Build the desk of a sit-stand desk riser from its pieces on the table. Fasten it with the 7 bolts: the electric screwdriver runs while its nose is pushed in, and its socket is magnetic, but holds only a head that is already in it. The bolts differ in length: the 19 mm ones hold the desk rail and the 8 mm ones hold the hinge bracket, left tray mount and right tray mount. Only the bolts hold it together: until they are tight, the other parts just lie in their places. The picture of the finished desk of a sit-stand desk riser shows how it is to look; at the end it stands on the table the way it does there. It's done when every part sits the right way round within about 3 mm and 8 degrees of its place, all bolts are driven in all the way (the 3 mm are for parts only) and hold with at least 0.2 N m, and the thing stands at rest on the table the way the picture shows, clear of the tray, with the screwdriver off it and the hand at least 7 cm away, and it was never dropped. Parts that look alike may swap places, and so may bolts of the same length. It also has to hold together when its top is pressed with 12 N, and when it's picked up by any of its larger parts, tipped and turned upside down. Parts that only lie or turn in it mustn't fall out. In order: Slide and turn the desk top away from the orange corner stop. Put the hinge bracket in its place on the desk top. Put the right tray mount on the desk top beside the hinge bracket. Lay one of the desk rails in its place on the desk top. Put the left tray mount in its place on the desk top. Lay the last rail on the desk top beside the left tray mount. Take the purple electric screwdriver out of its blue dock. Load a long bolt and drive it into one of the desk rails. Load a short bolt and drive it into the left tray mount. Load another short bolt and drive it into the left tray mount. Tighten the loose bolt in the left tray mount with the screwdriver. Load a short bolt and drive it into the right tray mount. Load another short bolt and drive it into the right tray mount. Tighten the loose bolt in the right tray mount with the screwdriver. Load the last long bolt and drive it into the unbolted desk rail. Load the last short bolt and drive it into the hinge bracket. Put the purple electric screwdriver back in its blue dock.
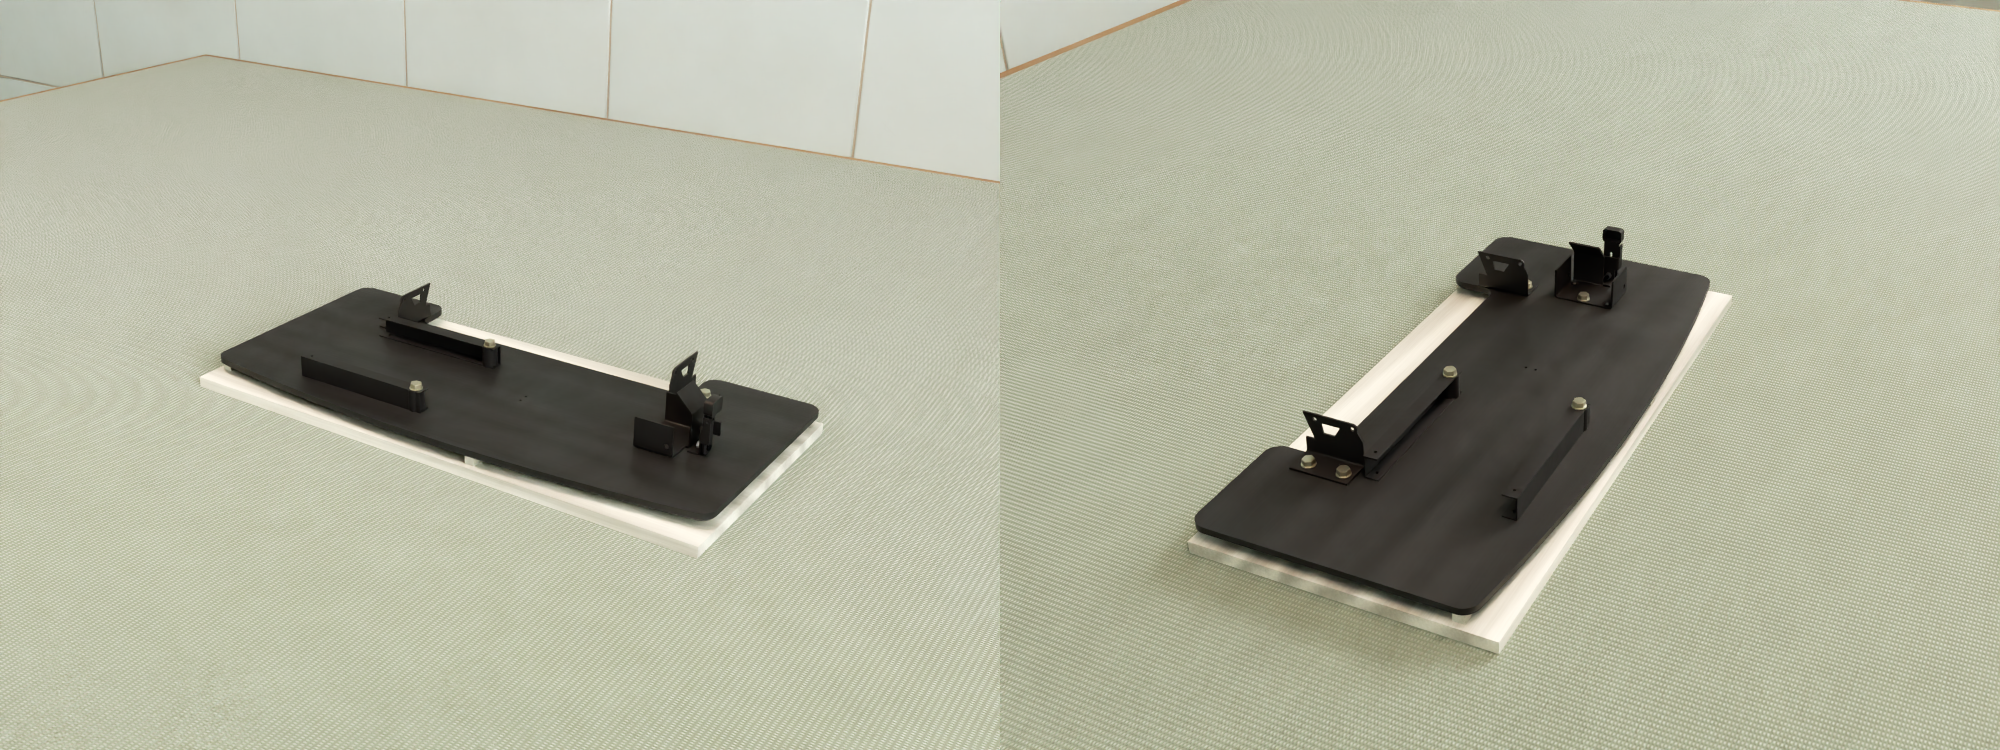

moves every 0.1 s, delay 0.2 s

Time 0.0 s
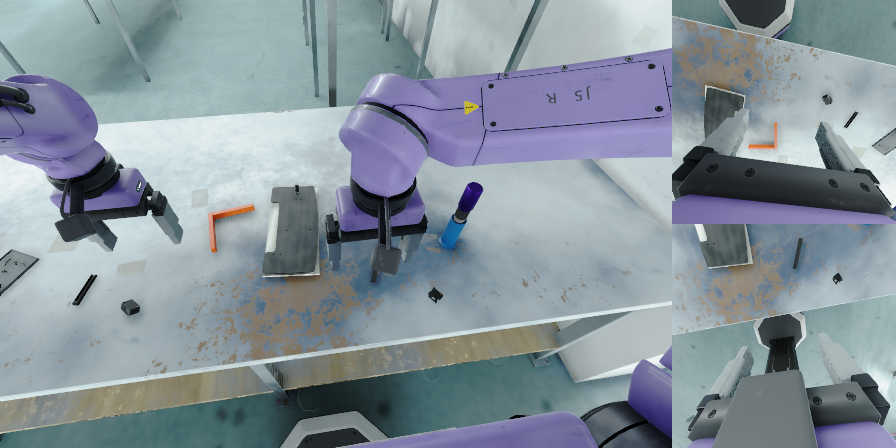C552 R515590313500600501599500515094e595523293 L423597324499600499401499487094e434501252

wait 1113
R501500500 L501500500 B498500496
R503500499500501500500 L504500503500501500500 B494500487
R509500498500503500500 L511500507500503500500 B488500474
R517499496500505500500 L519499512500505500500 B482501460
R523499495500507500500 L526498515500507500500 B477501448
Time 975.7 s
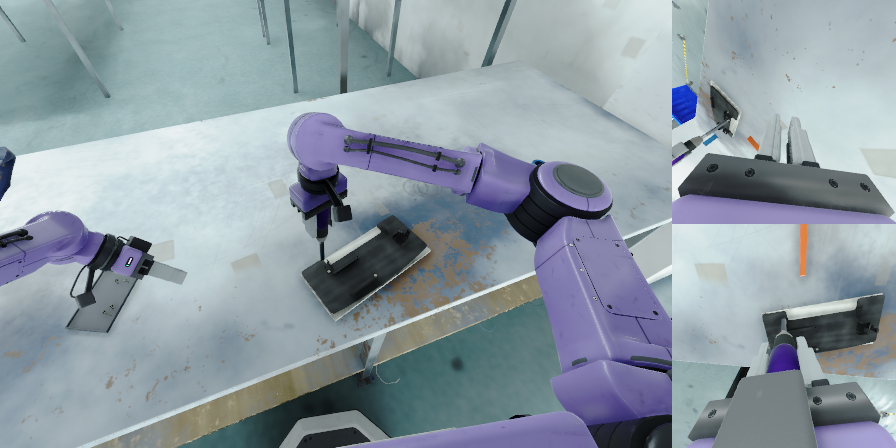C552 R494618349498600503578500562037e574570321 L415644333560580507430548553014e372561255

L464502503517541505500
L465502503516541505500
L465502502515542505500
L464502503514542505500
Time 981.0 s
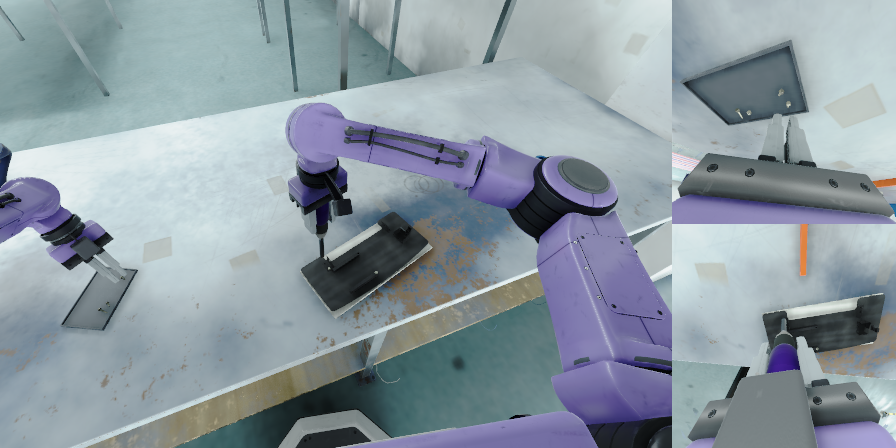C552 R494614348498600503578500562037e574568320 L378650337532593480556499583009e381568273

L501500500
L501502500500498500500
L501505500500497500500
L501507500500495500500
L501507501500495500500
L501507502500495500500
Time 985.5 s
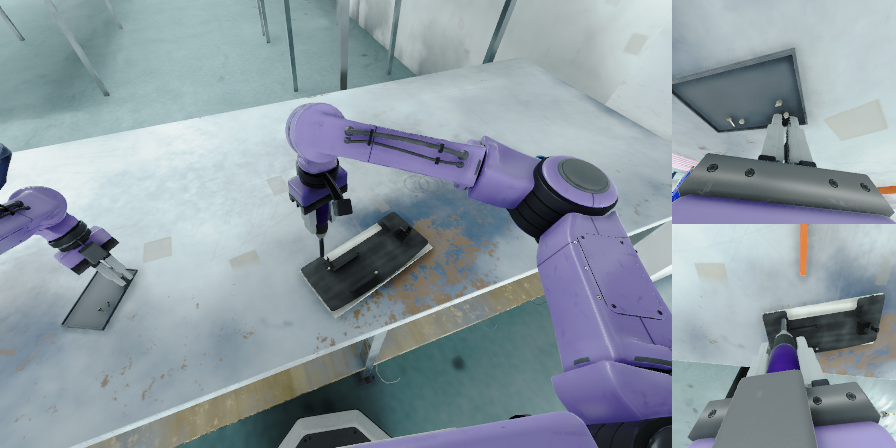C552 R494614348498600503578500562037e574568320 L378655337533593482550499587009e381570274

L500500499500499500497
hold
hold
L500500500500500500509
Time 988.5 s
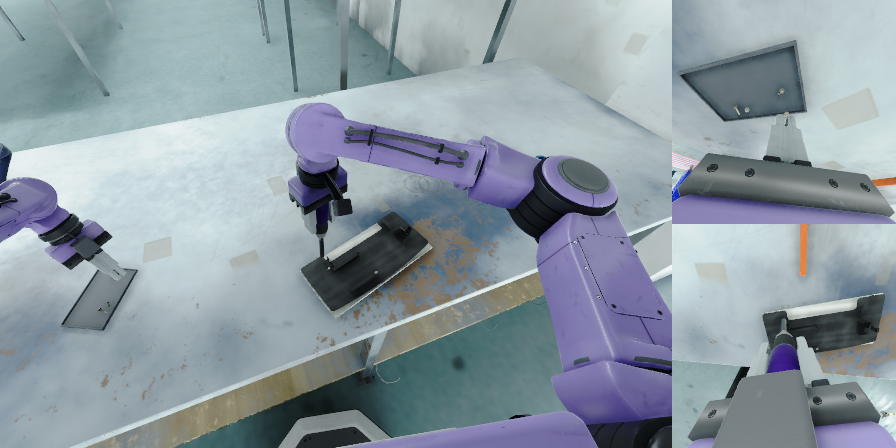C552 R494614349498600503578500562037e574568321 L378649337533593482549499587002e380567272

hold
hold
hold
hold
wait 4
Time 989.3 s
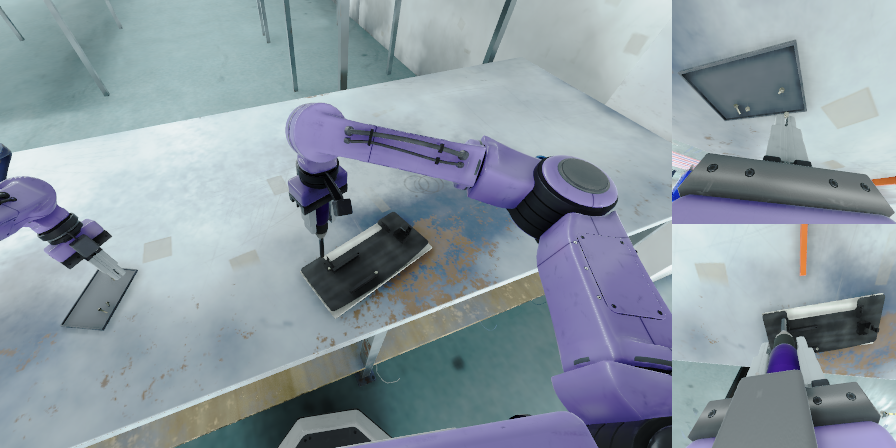C552 R494614348498600503578500562037e574568320 L378649337534592482549499587002e380567272

hold
hold
hold
hold
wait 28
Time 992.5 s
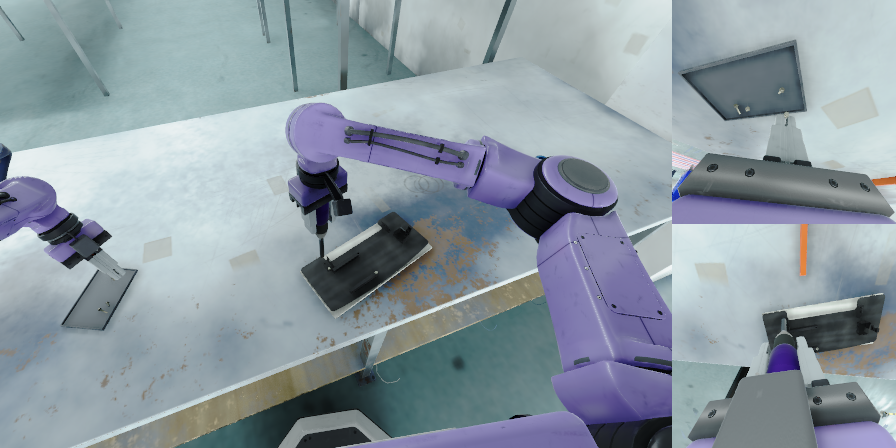C552 R494614348498600503578500562037e574568320 L378649337534592482549499587002e380567272

hold
hold
hold
hold
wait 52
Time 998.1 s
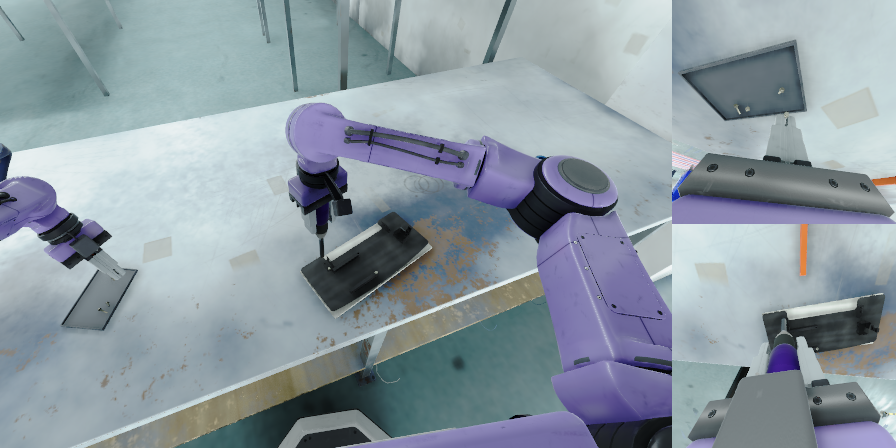C552 R494614348498600503578500562037e574568320 L378649337534592482549499587002e380567272

hold
hold
hold
hold
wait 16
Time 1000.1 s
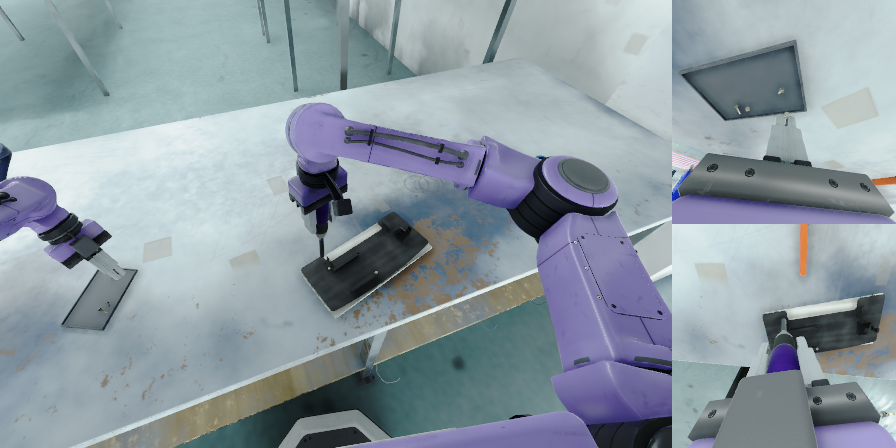C552 R494614348498600503578500562037e574568320 L378649337534592482549499587002e380567272

hold
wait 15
R501501498
R502503497
R503505497
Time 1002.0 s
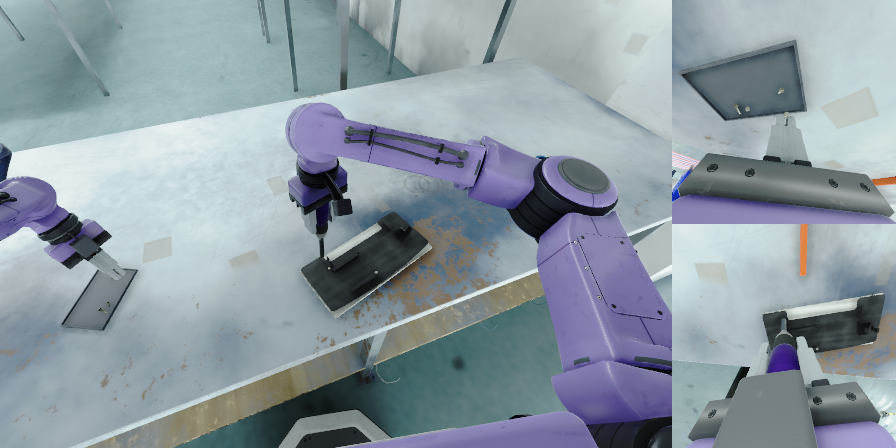C552 R494614348498600503578500562037e574568320 L378649337534592482549499587002e380567272

R503505497
R503505497
R502505497
R502506498
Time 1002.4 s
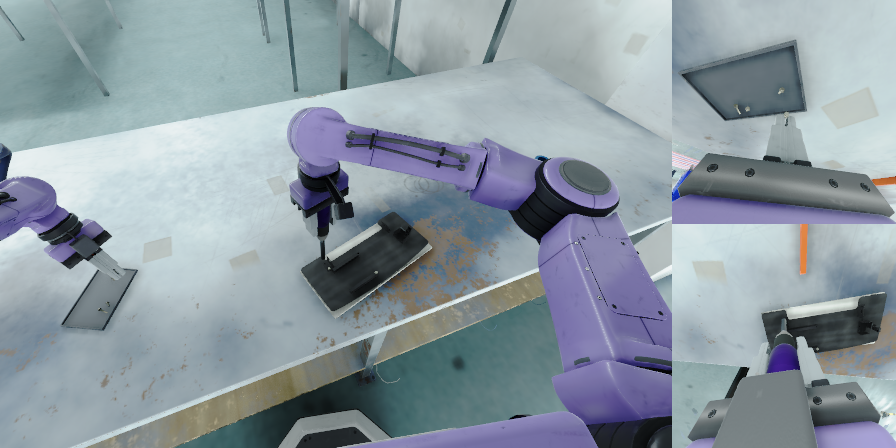C552 R495616348498600503578500562037e575569320 L378649337534592482549499587002e380567272

R501507499
R501506500
R500505500
R500504499
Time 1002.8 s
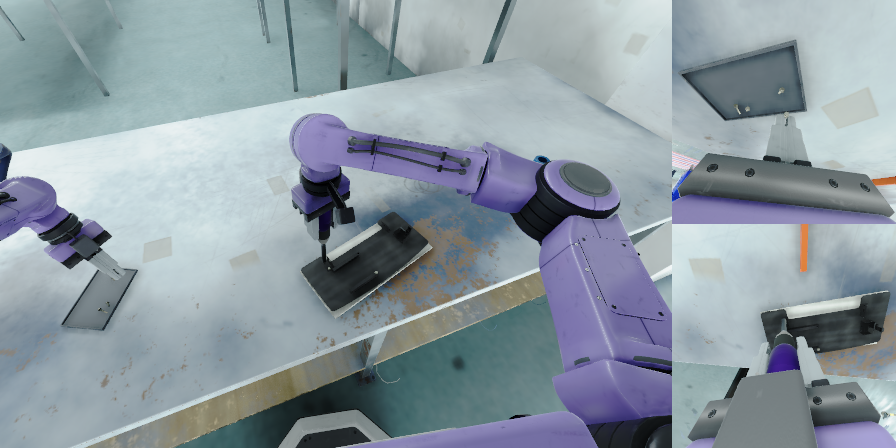C552 R495618347498600503578500562037e576569320 L378649337534592482549499587002e380567272

R500499499
hold
hold
hold
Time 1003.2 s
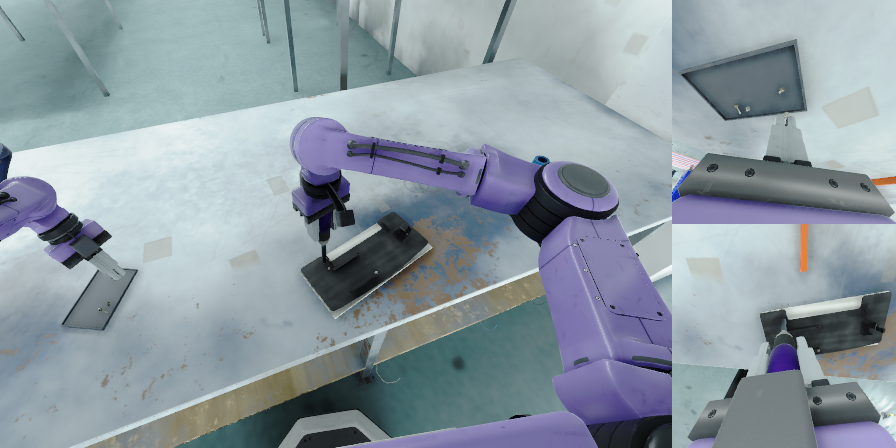C552 R495619347498600503578499562037e576570320 L378649337534592482549499587002e380567273

hold
hold
hold
hold
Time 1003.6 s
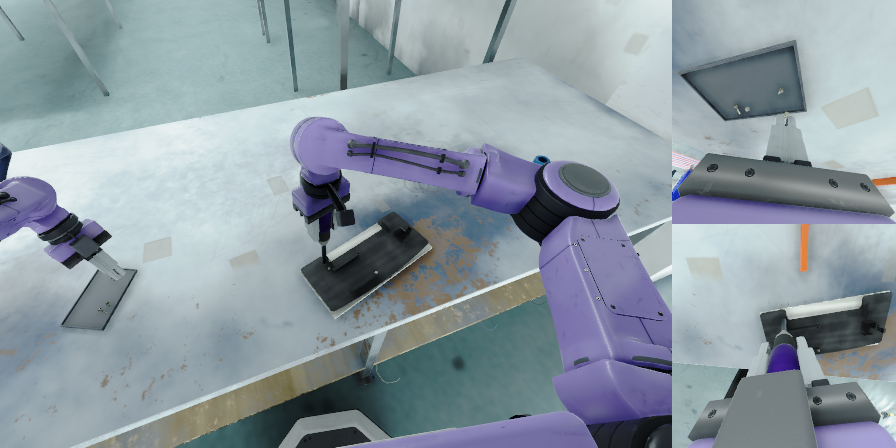C552 R495619347498600503578500562037e576570320 L378649337534592482549499587002e380567272

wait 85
R500500500
hold
R501500500
hold
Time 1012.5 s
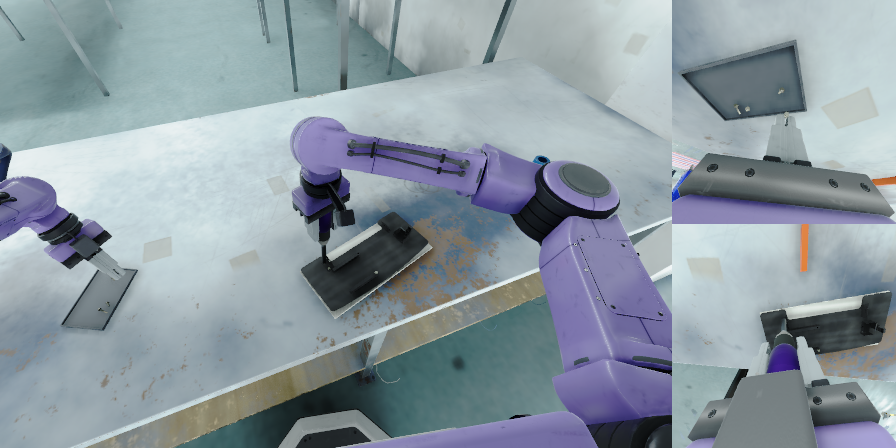C552 R495619347498600503578500562037e576570320 L378649337534592482549499587002e380567272

R502499499
hold
hold
R501499499
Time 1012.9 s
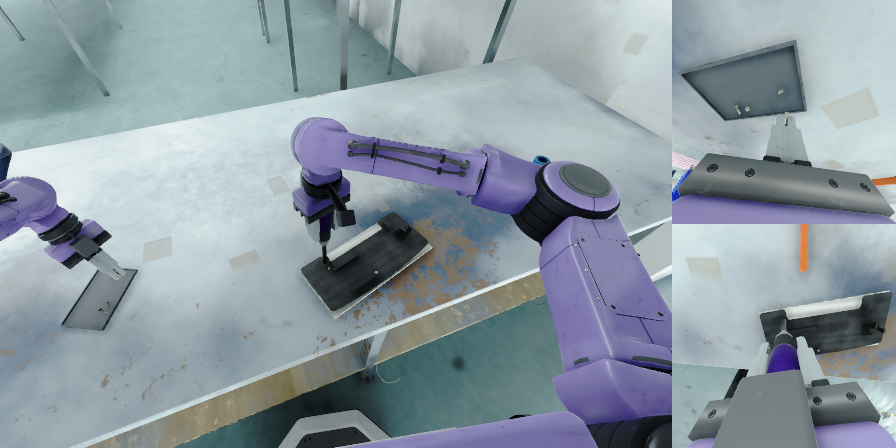C552 R496619347498600503578500562037e576570320 L378649337534592482549499587002e380567272

hold
R500499499
R499499499
R498499499
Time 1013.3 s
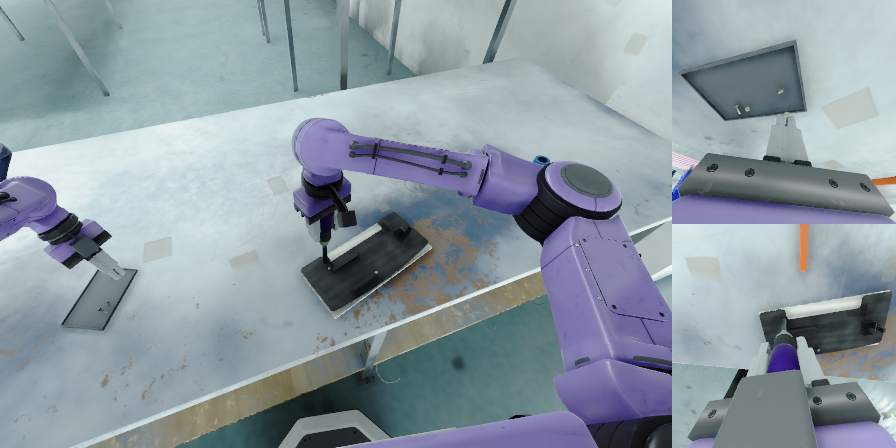C552 R496619347498600503578500562037e577570320 L378649337534592482549499587002e380567272

R498499499
hold
hold
R500499499
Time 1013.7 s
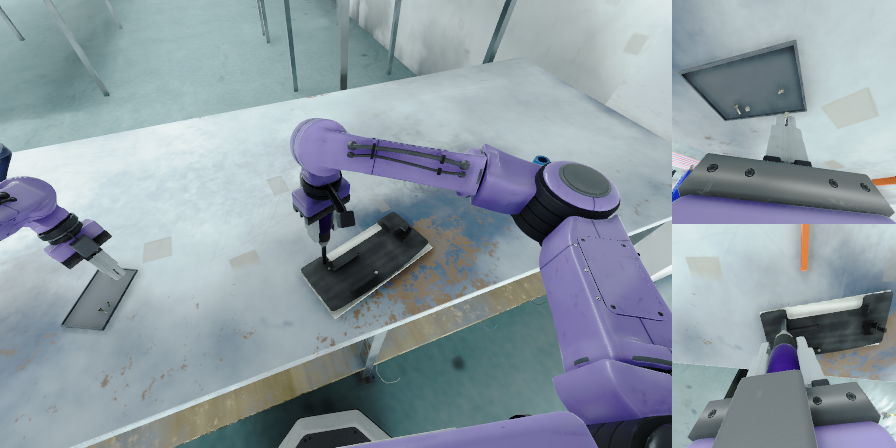C552 R495619347498600503578500562037e576570320 L378649337534592482549499587002e380567272

hold
hold
hold
R501499500
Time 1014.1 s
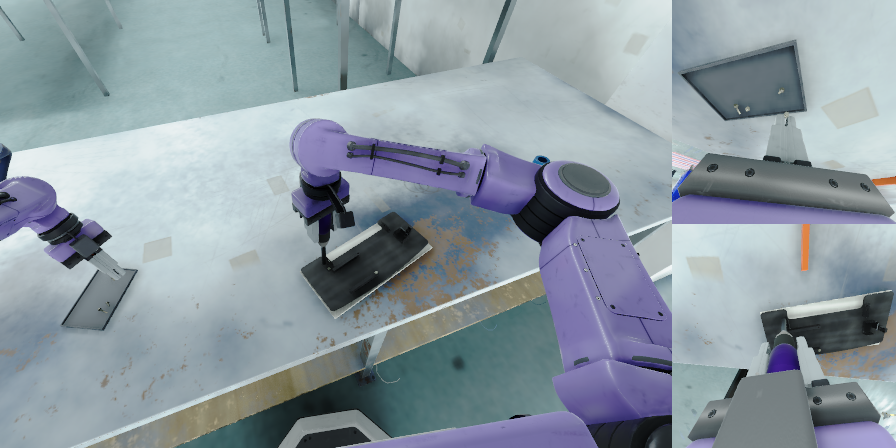C552 R495619347498600503578500562037e576570320 L378649337534592482549499587002e380567272

hold
hold
hold
hold
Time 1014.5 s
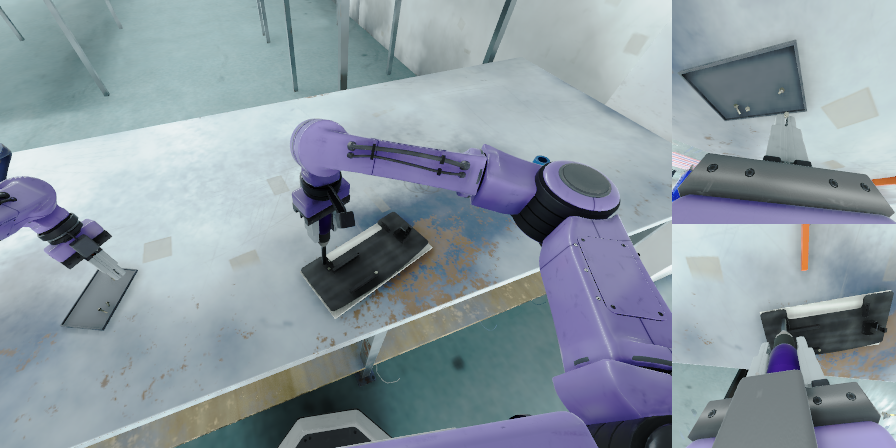C552 R495620347498600503578500562037e576570320 L378649337534592482549499587002e380567272

hold
hold
hold
hold
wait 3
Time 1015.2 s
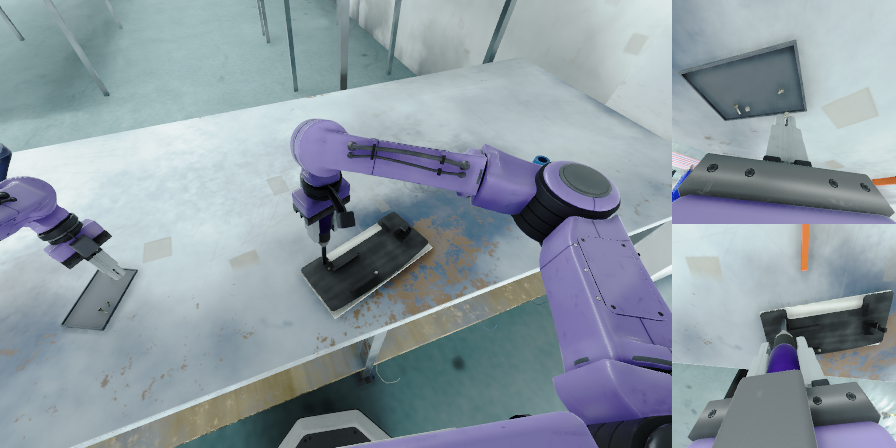C552 R495620347498600503578500562037e576570320 L378649337534592482549499587002e380567272

R500501500
R500503500
R500505500
R500499500
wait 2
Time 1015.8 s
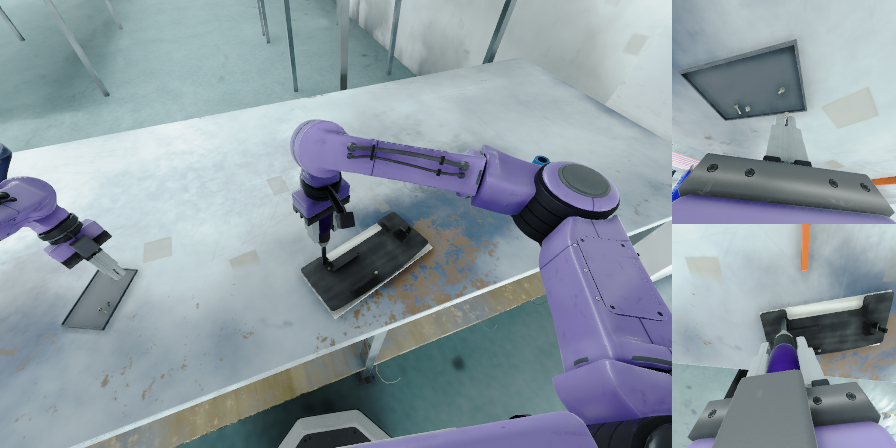C552 R495620347498600503578500562037e576570320 L378649337534592482549499587002e380567273

hold
hold
hold
hold
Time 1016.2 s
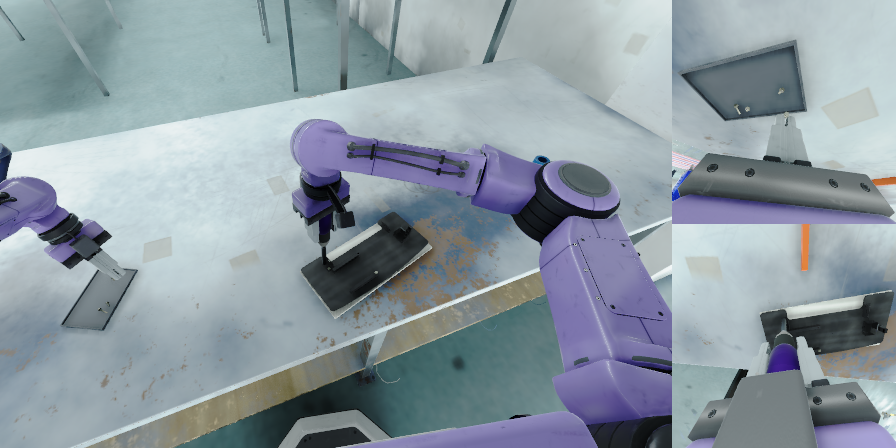C552 R495620347498600503578500562037e576570320 L378649337534592482549499587002e380567272

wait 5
R501501500
R501503500
R501505500
R500507500
R500507500
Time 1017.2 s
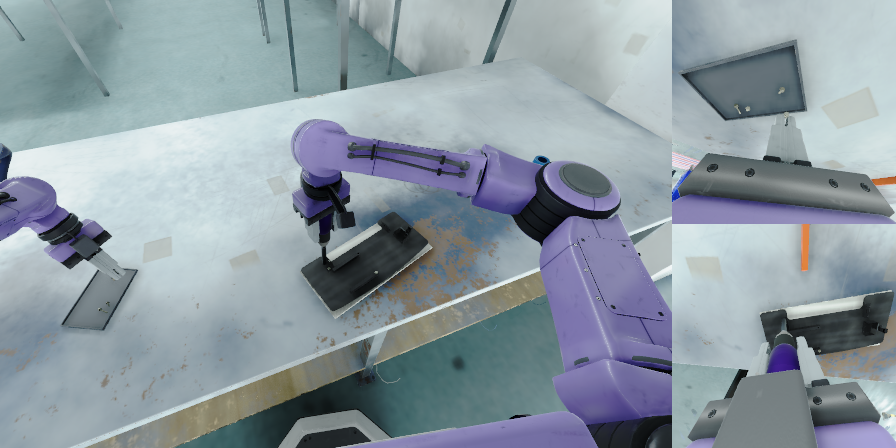C552 R495620347498600503578500562037e576570320 L378649337534592482549499587002e380567273

hold
R500505500
R500504500
hold
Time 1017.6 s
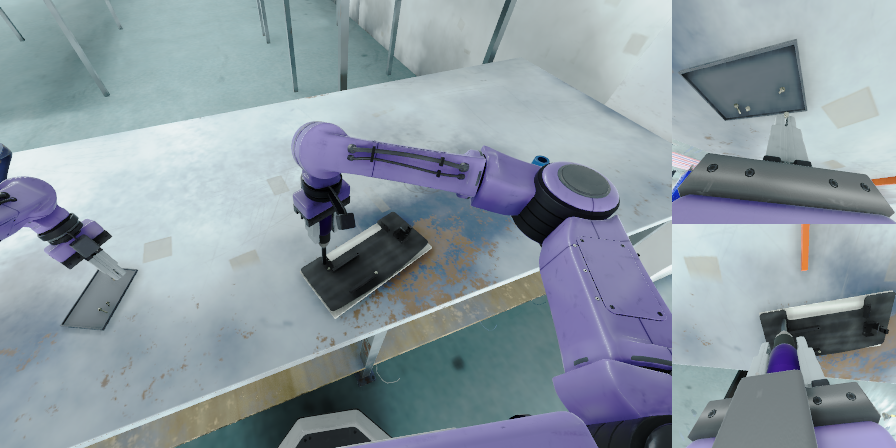C552 R495621347498600503578500562037e576570320 L378649337533592482549499587002e380567273

R501505500
hold
hold
hold
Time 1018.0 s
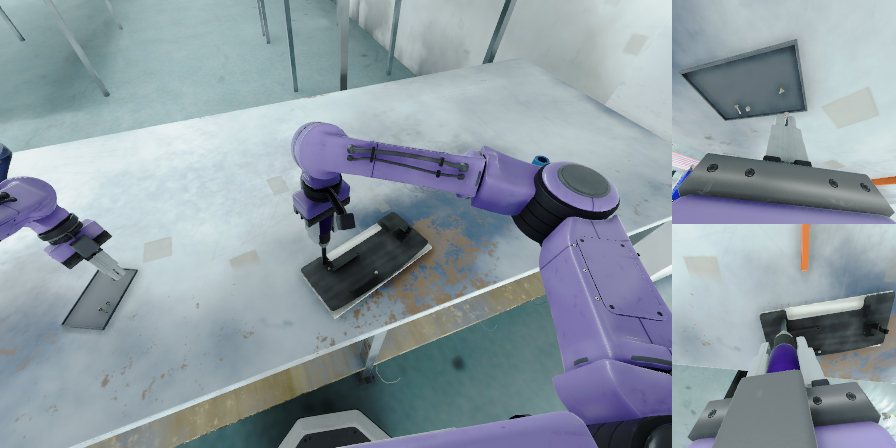C552 R495621347498600503578500562037e576570321 L378649337534592482549499587002e380567273

hold
hold
hold
hold
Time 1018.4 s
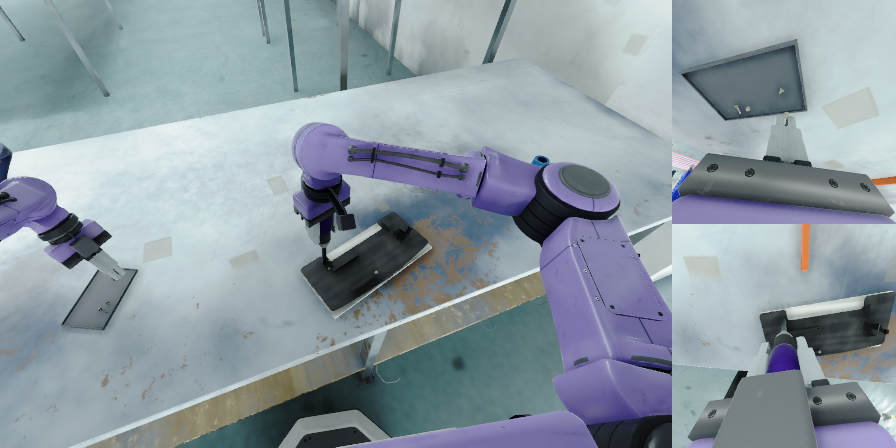C552 R496621347498600503578500562037e576570320 L378649337534592482549499587002e380567273

R500505501
hold
hold
hold
